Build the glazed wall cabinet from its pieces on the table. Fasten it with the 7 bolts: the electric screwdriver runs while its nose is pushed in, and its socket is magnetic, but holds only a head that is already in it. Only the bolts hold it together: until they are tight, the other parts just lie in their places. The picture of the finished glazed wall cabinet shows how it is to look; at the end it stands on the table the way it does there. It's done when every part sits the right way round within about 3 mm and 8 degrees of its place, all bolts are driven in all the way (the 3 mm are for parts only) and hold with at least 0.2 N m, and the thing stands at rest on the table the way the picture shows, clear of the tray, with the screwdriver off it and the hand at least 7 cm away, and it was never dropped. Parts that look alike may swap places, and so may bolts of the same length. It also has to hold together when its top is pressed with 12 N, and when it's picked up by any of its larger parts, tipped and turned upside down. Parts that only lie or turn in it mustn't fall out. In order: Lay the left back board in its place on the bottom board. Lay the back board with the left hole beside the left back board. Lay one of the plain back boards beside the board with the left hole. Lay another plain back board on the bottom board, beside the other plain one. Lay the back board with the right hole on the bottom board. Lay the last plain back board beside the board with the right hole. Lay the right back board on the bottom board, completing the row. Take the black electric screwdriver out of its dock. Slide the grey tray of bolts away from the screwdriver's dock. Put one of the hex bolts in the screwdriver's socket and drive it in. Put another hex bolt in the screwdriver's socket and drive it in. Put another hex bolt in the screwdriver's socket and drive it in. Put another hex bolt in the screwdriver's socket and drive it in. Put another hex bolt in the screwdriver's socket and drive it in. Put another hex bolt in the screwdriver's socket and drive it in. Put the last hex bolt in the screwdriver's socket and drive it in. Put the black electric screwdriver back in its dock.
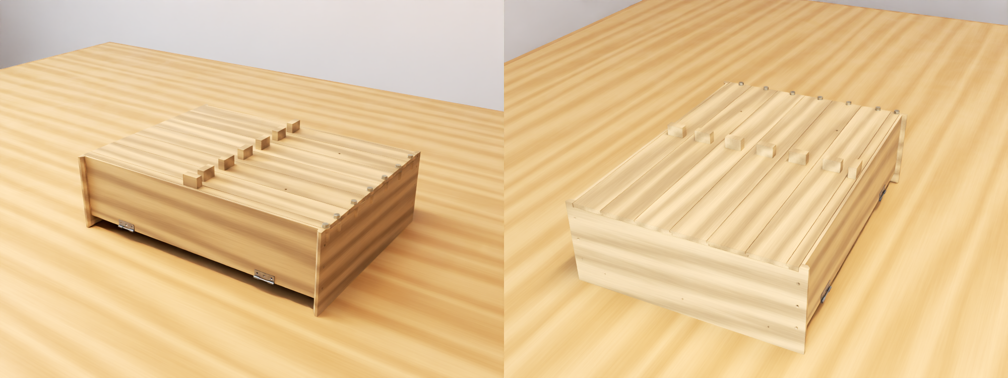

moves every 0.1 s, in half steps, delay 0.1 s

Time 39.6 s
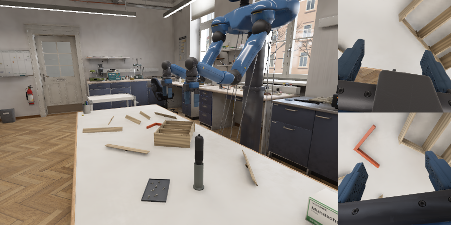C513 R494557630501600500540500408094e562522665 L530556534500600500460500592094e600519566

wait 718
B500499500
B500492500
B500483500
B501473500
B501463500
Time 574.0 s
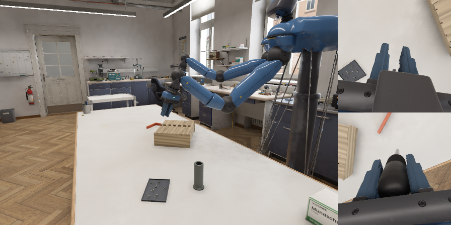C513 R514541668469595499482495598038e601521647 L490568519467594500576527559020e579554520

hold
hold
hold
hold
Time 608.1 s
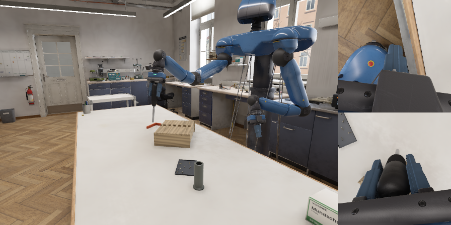C513 R478541526485595473406495534038e540521590 L634608534503588453400501495000e711572563

B500494515
hold
hold
hold
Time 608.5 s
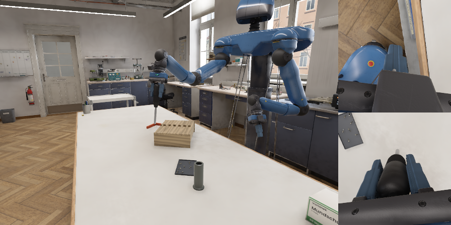C513 R480541522486595472405495532038e540521588 L636608535504588453400501492000e712572565

hold
hold
hold
hold
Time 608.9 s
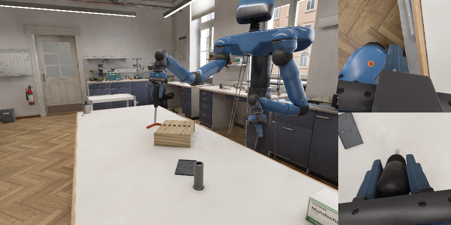C513 R480541522486595472405495532038e540521588 L636608535504588453400501492000e712572565

hold
hold
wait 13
L496500498500502500500
L481500490500506500500
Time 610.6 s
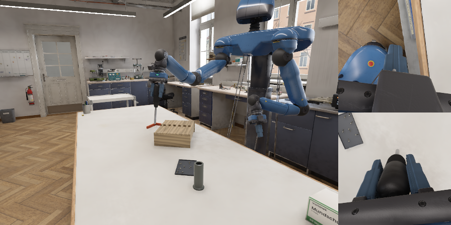C513 R480541522486595472405495532038e540521588 L635608535504588453400501493000e711572566

L460500480500510500500
L437498470500516500500
L421498462500520500500
L413500460500522500500
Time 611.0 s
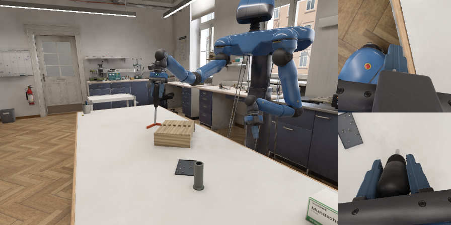C513 R480541523486595472405495532038e540521588 L623608529499589453400501504000e700576568

L412502457500524502500
L412500457500524502500
L411500459500524500500
L409498461498524500500
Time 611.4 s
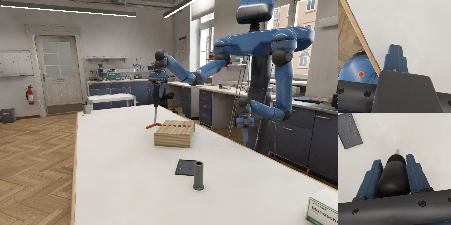C513 R480541522486595472405495532038e540521588 L603609519491589455402501522000e682580567

L411494463500522502500
L413494464500522502500
L413498466500524502500
L413500468500524500500
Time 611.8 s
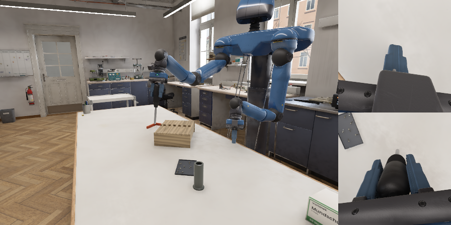C513 R480541522486595472405495532038e540521588 L583608511483589457408501538000e665580562

L415500468500522500500
L417502468500522502500
L417502466500524502500
L415500466500524502500
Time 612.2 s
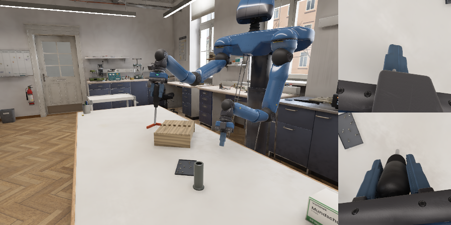C513 R480541522486595472405495532038e540521588 L564609503476589461416501554000e650578555

L413498464500522500500
L413500464500522500500
L413502464500524502500
L415504462500524502500
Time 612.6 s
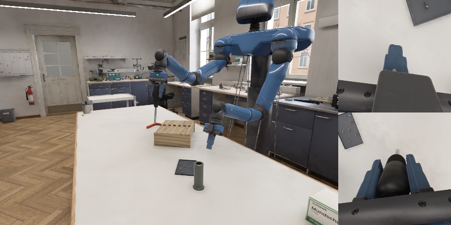C513 R480541522486595472405495532038e540521588 L544609495469589466426501568000e635571547

L417504464500522502500
L418502470500522502500
L432502477500518500500
L459512486500510500500
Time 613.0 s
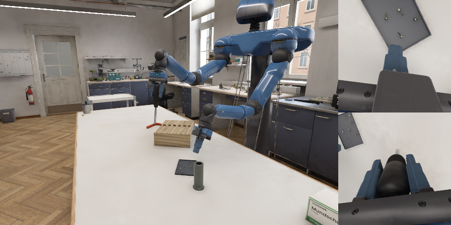C513 R480541522486595472405495532038e540521588 L527610488464589471438501578000e620560539

L484522496
L498516502500502502500
hold
L502498500
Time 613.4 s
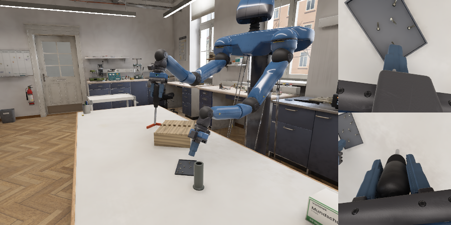C513 R480541522486595472405495532038e540521588 L525613487463588472440500580000e619559538

hold
hold
hold
hold
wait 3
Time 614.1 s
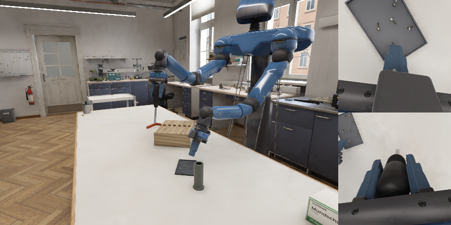C513 R480541522486595472405495532038e540521588 L525613487463588472440500580000e619559538

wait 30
L502504500
L504516500
L506526499
L508528499
L506526499
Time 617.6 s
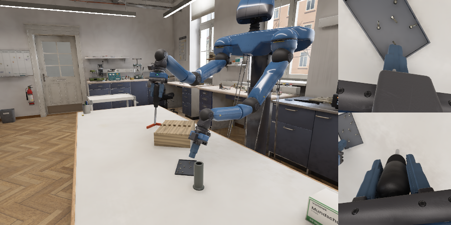C513 R480541522486595472405495532038e540521588 L525618487463588472440500580000e619559538

L504522498
L502516500
L502514502
L500512502
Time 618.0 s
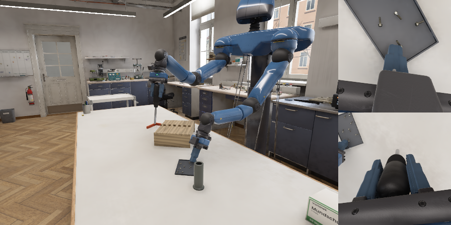C513 R480541522486595472405495532038e540521588 L526622486463588471440500580000e619559538

hold
hold
hold
hold
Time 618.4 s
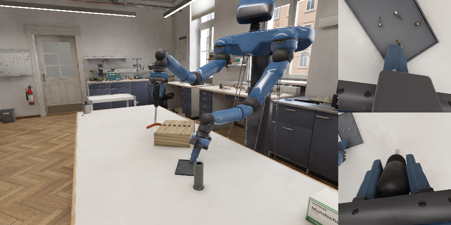C513 R480541523486595472405495532038e540521588 L526622486463588471440500580000e619559538

hold
hold
L506512505
L513512509
L523512514
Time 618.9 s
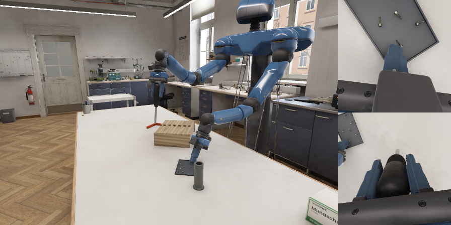C513 R480541523486595472405495532038e540521588 L526622487462588471440500580000e620560539

L534512521
L546512526
L553512533
L557510536
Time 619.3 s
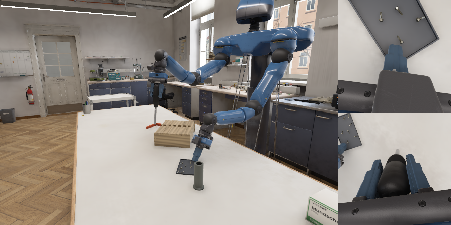C513 R479541522486595472405495532038e540521588 L531622490461587470440500580000e628566543

L562510540
L568510545
L574510549
L578510550
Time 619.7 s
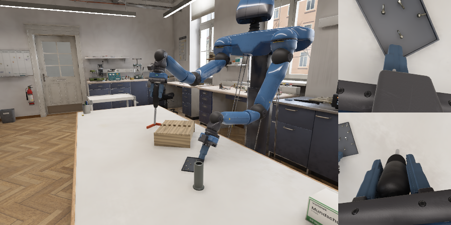C513 R479541522486595472405495532038e540521588 L542622497461587471440500580000e640573549

L580510548
L576512545
L574516547
L562502542
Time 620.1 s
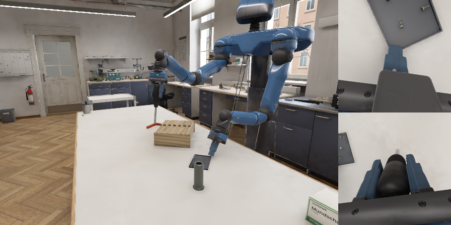C513 R480541523486595472405495532038e540521588 L558623506462588471440500580000e655579556

L560502542
L560504542
L562504542
L564504544
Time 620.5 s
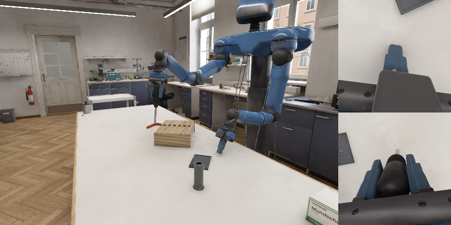C513 R479541522486595472405495532038e540521588 L570623515462588471440500580000e668581562

L566506544
L566506544
L566506542
L564506540
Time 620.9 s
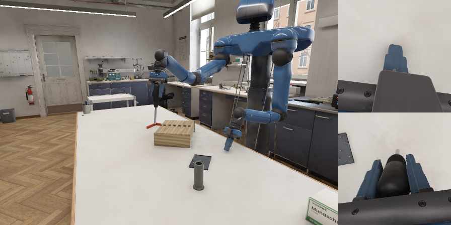C513 R480541522486595472405495532038e540521588 L583623523461587470440500580000e683580568

L560506540
L557506536
L551506531
L544506528
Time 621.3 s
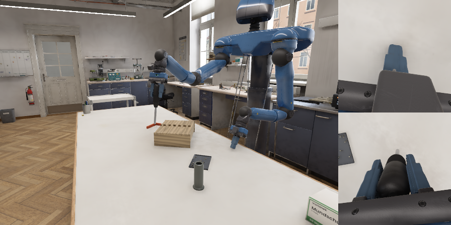C513 R479541522486595472405495532038e540521588 L594623530462588471440500580000e695578570

L538506524
L530506521
L525506516
L519504514
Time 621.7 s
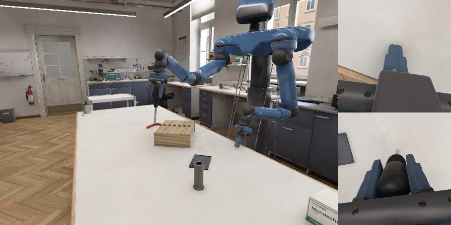C513 R479541522486595472405495532038e540521588 L600623534462588471440500580000e701576571

hold
hold
hold
hold
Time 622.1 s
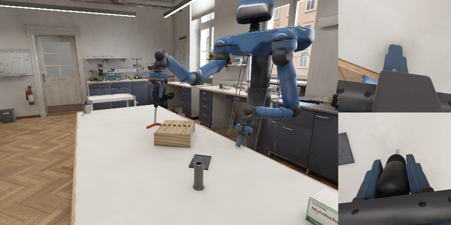C513 R480541522486595472405495532038e540521588 L602623535462588471440500580000e702576571

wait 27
L504500502
L504486504
L500466502
L500450500
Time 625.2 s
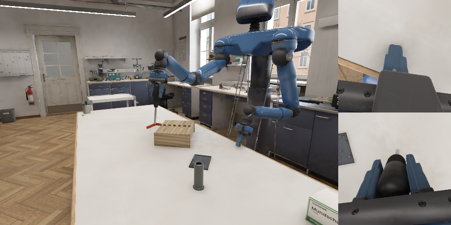C513 R480541522486595472405495532038e540521588 L602621536463588471440500580000e701576571

L500444500
L500450500
L500462500
L500480500
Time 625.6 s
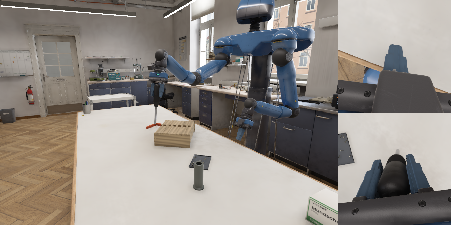C513 R480541522486595472405495532038e540521588 L602610536463588472440500580000e699576570

hold
hold
hold
hold
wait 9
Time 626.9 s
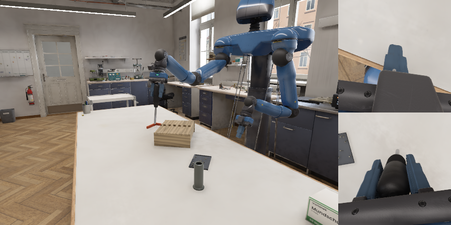C513 R480541522486595472405495532038e540521588 L602608536463588472440500580000e699576570

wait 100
L491500493
L473502483
L453502469500498500500
L434498456500496500500
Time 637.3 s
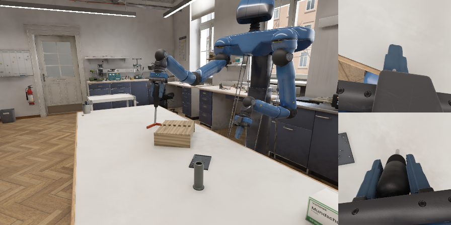C513 R480541523486595472405495532038e540521588 L596609532463588471439500579000e692578570

L425498449
L425498449500498500500
L426500451500496500500
L424502451
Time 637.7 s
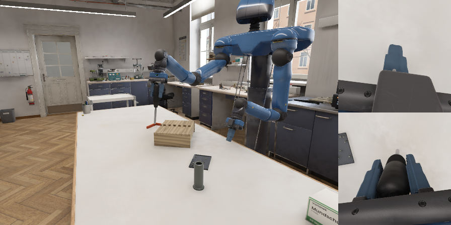C513 R480541522486595472405495532038e540521588 L579609521464589471437500578000e672581564

L425502449500498500500
L425500447500498500500
L423500444500496502500
L423500444
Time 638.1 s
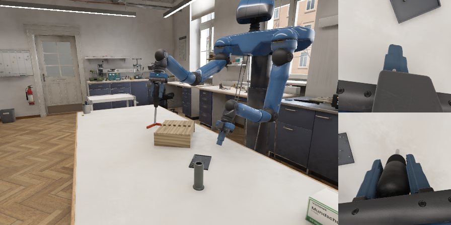C513 R480541522486595472405495532038e540521588 L562610509465589470436500577000e654579556

L425500449498498500500
L430502453498498500500
L453510467
L479518484500498502500
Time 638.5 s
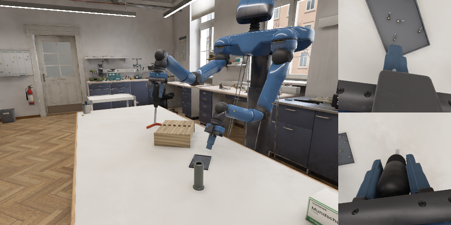C513 R479541522486595472405495532038e540521588 L547611499466589469435501576000e640573549

L496516496
hold
L504500502
hold
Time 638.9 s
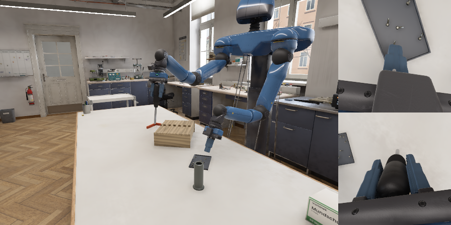C513 R480541522486595472405495532038e540521588 L547613498465588469434500575000e640573549

hold
hold
hold
hold
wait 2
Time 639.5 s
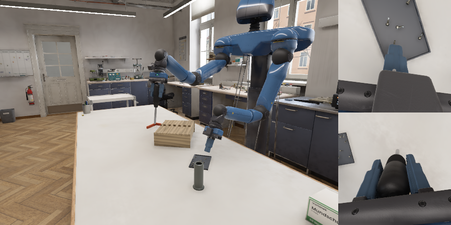C513 R480541522486595472405495532038e540521588 L547614498465588469434500575000e640573549

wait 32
L502510500
L504528502
L506536503500502500500
L504532502
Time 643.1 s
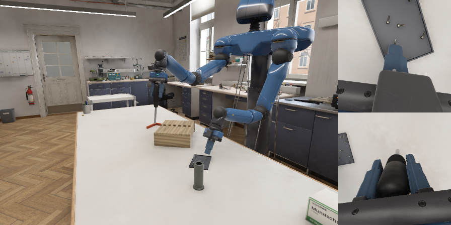C513 R480541522486595472405495532038e540521588 L547619498465589469435500576000e641574550

L502528500
L502522500
L502514500
L502514500
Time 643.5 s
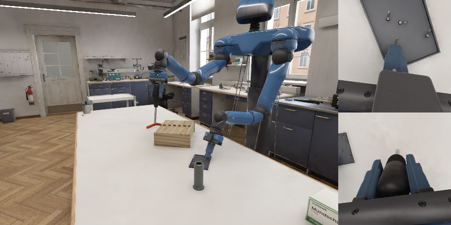C513 R480541523486595472405495532038e540521588 L548622498464588469435500576000e641574550

hold
hold
hold
hold
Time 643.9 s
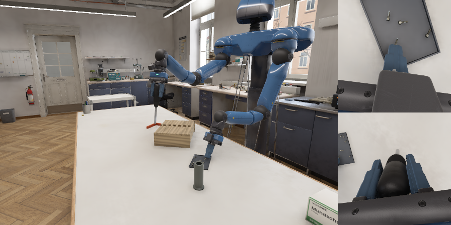C513 R480541523486595472405495532038e540521588 L548622498464588469435500576000e641574550

hold
L506514505
L513514511
L524514518
L534514525
L543514532
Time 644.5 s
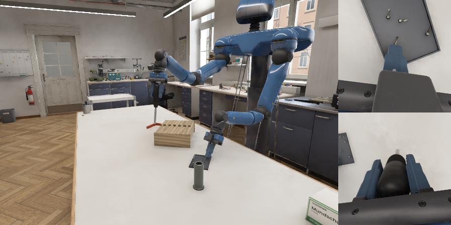C513 R479541522486595472405495532038e540521588 L549622500463587468435500576000e645576552

L551514537
L560514544
L564514546
L568514549
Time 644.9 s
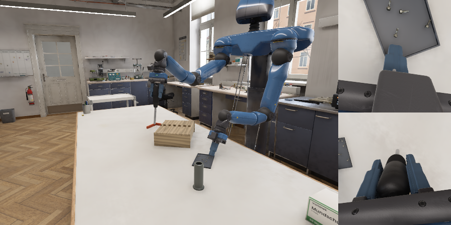C513 R479541522486595472405495532038e540521588 L557622506463587468435500576000e654579557

L566514550
L573516555
L577514558
L575514553
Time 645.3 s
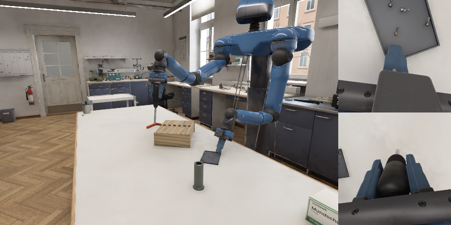C513 R479541522486595472405495532038e540521588 L569622515463587468435500576000e668581563

L571514551
L571514551
L575514555
L570514551
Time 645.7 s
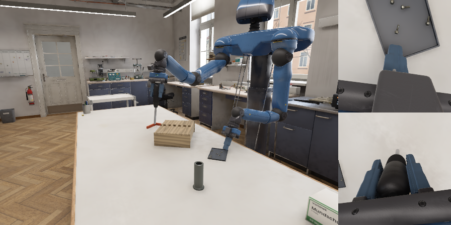C513 R479541522486595472405495532038e540521588 L582622525462587468435500576000e683580567

L560514546
L552514541
L547514537
L541514532
